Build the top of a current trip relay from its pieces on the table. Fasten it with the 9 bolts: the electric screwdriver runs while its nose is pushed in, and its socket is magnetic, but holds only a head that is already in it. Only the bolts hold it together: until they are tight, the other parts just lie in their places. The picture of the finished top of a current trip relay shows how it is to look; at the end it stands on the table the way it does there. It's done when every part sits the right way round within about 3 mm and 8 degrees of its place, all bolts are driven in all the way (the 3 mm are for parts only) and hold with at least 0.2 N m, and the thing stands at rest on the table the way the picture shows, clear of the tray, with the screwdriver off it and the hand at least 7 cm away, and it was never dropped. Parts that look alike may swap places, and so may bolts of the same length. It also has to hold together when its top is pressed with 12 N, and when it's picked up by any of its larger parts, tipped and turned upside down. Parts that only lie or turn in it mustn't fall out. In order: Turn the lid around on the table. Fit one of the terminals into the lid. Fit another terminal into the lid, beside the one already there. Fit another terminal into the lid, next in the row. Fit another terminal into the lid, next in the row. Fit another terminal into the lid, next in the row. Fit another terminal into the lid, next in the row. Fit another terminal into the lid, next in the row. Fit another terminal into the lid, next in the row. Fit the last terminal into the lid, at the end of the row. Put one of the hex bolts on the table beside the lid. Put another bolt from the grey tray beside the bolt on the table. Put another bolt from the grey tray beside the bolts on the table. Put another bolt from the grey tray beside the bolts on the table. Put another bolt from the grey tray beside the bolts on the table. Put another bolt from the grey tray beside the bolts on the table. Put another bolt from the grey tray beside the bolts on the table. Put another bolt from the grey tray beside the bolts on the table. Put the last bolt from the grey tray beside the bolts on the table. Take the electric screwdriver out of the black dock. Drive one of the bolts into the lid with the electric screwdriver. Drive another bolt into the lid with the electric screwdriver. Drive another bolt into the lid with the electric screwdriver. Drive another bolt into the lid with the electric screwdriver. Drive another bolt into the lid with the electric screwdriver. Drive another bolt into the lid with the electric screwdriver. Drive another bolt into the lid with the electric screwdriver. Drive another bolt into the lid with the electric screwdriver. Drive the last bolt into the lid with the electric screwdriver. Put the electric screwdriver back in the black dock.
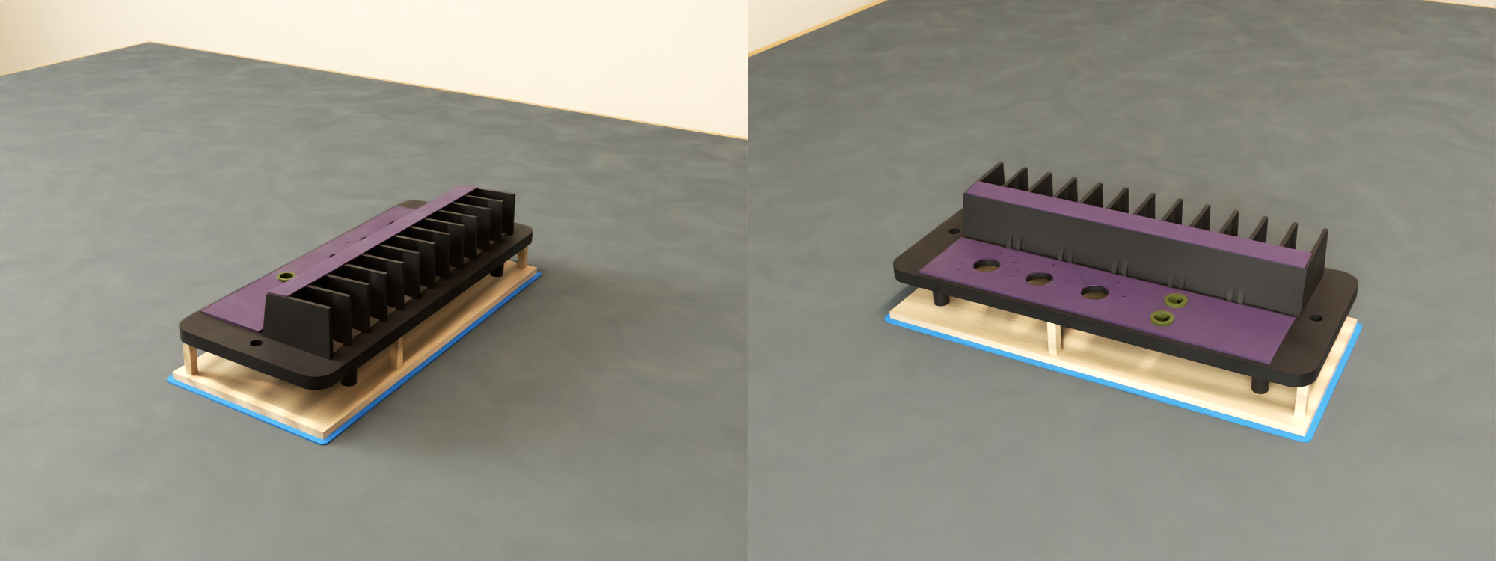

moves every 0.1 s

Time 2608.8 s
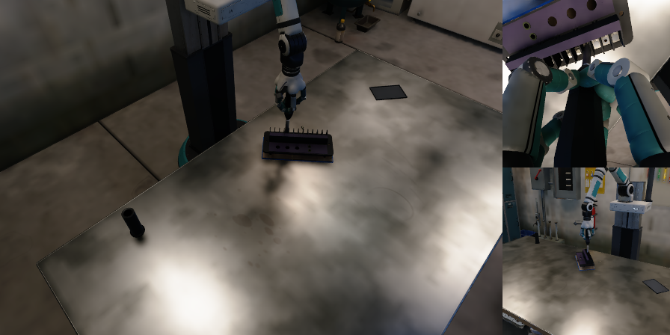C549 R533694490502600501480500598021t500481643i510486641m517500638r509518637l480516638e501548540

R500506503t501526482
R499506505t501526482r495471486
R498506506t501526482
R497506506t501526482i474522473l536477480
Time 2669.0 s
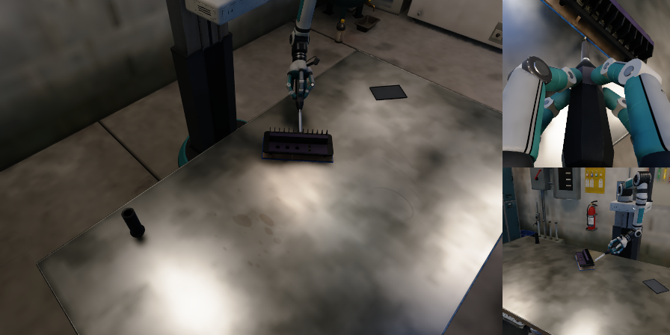C549 R549717536498555416405524518026t500479644i521493645m512517645r487517645l479493645e552581588

R499499499500500499500t501525483
Rt501525483
Rt501525483
Rt501525483
Rt501525483i460508465
Rt501525483
Rt501525483l539506468
Rt501525483
Rt501525483
Rt501525483
Rt501525483
Rt501525483
Rt501525483
Rt501525483
Rt501525483
Rt501525483
Rt501525483
Rt501525483i460509465
Rt501525483
Rt501525483r528472469
Rt501525483
Rt501525483
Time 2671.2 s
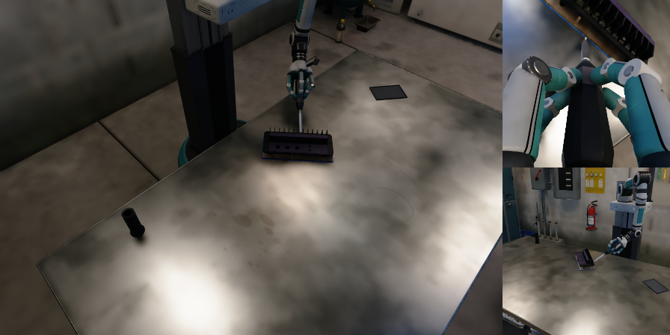C549 R549717535499555416405525518026t500479644i520493645m512517645r487517645l479493645e552581588

Rt501525483
Rt501525483
Rt501525483
Rt501525483
Rt501525483
Rt501525483
R499499500t501525483
R499500499t501525483
R499501498t501525483
R499501498t501525483
R499501498t501525483
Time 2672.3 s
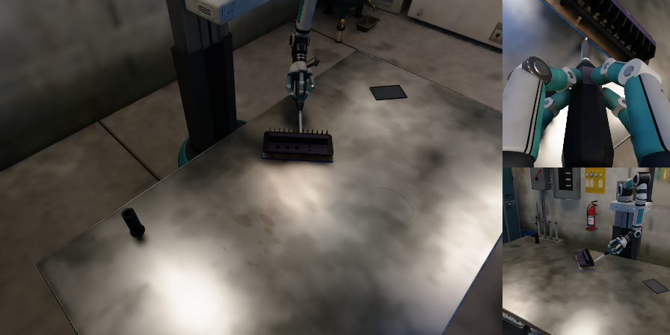C549 R549718535499555416405525518026t500479644i520493645m512517645r487517645l479493645e552582587

R499500497t501525483
R498499497t501525483
R499499498t501525483
R499499498t501525483
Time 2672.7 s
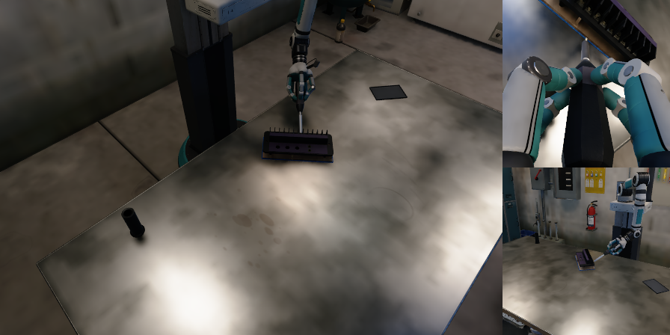C549 R549718534499555416405525518026t500479644i520493645m512517645r487517645l479493645e552582586

R499499498t501525483
R498499498t501525483
Rt501525484
Rt501525484
Rt501525484
Rt501525484
Rt501525483
Rt501525483
Rt501525483
Rt501525484
Rt501525484
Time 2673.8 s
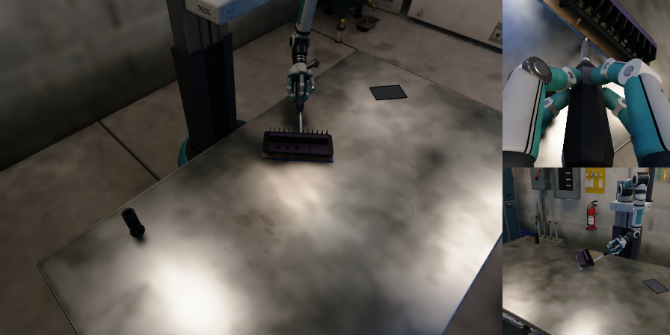C549 R549718533499555416405525518026t500479644i520493645m512517645r487517645l479493645e552582585

Rt501525484
Rt501525483
Rt501525483
Rt501525483
Rt501525484
Rt501525484
Rt501525484
Rt501525483
Rt501525483
Rt501525483
Rt501525484
Rt501525484
Rt501525484
Rt501525483
Rt501525483
Rt501525483
Rt501525484
Rt501525484
Rt501525483
Rt501525483
Rt501525483
Rt501525483l539505469
Rt501525483
Rt501525483
Rt501525483
Rt501525483
Rt501525483
Rt501525483m474472471
Rt501525483
Rt501525483
Rt501525483
Rt501525483
Rt501525483
Rt501525483
Rt501525483
Rt501525483
Rt501525483
Rt501525483
Rt501525483
R499499498501500500500t501525483
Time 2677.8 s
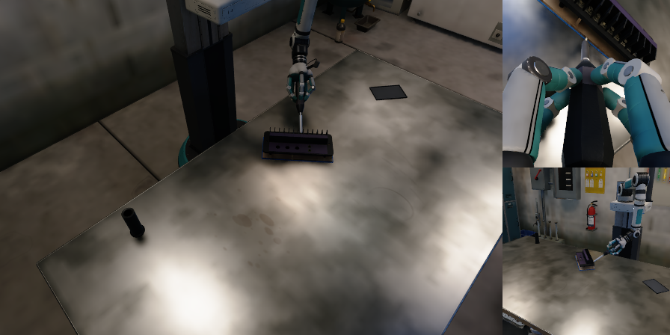C549 R549718533499555416405525518026t500479644i520493645m512517645r487517645l479493645e552582585

R498498498502500500500t501525483
R498498499503500500500t501525483i460509466
R498499499503500500500t501525483
R499499499502500500500t501525483
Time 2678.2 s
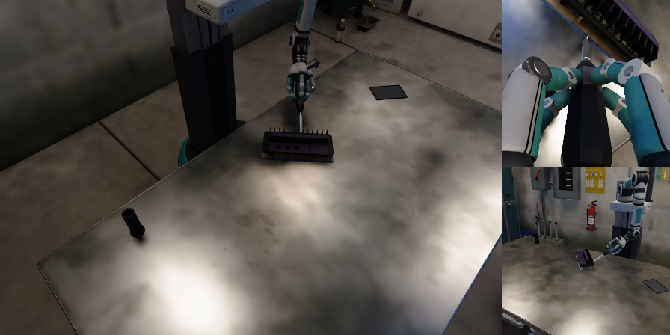C549 R549718533499558418405524518026t500479644i520493645m512517645r487517645l479493645e551580584

R499499499502500500500t501525483
Rt501525483l540506468
R499500499t501525483
Rt501525483
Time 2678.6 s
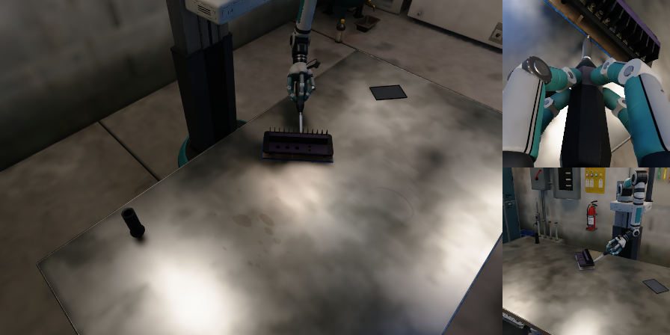C549 R549718533499559419404523518026t500480644i520493645m512517645r487517645l479493645e551580583

R499500498t501525483
R499499497t501525483
Rt501525483
R499500498500500500500t501525483
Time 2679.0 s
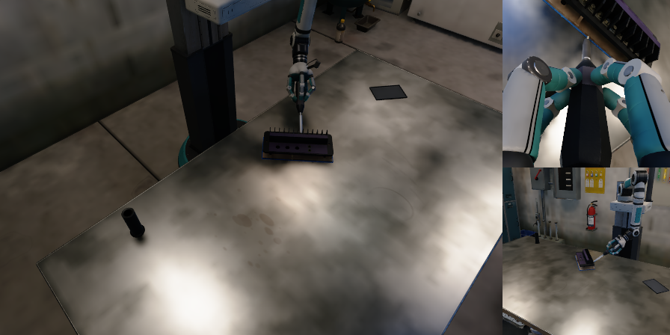C549 R550718532499559419404523518026t500479644i520493645m512517645r487517645l479493645e551580583

R499501499499500500500t501525483
R499500500498500500500t501525483
Rt501525483
R498500499498501500500t501525483
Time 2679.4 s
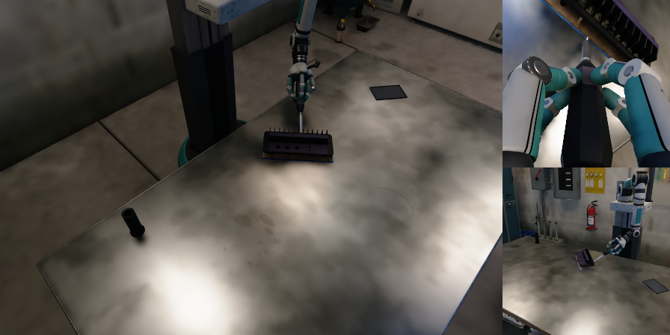C549 R550718533499557418404523517026t500479644i520493645m512517645r487517645l479493645e551581584

R498500499498501500500t501525483
R499499499498500499500t501525483
R499499499498500499500t501525483
R498500499497500500500t501525483
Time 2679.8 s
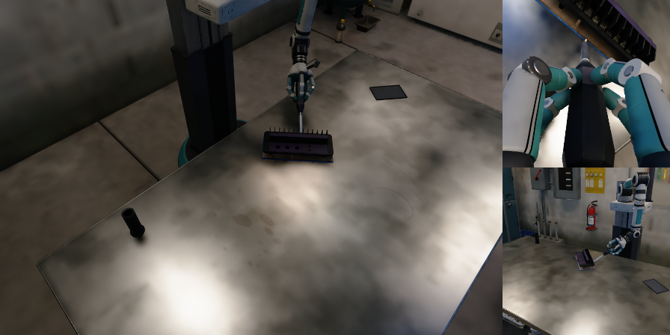C549 R550718533499554416405525517026t500479644i520493645m512517645r487517645l479493645e552582585

R499500499497500500500t501525483
R499500499497500500500t501525483
R499499498497500500500t501525484
R498500499497500500500t501525483i460509465l539506469
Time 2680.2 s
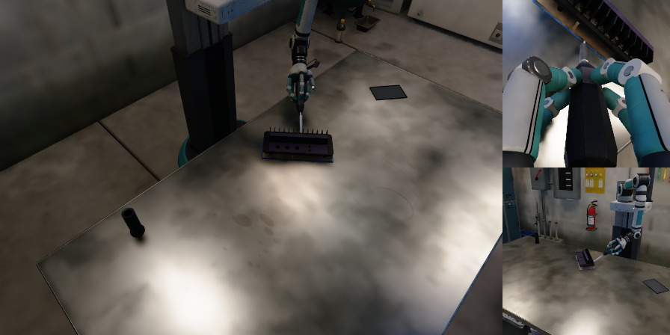C549 R550718533499551414405525516026t500479644i521493645m512517645r488517645l479493645e553584586

R498501499497500500500t501525483
Rt501525483i459509464
Rt501525483
Rt501525483
Rt501525483i460509465
Rt501525483
Rt501525483
Rt501525483i459509464
